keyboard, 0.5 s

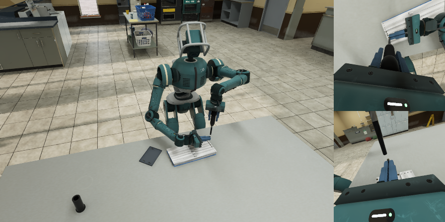R 279 903 983, 95 14 28, 28 0 -96, 2. L 290 745 990, 0 100 0, -97 0 24, 35. Base. Camera 999, 0 57 82, 100 0 0

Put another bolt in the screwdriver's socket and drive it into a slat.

R> r1 x2 L> a2 f18 s4 x35
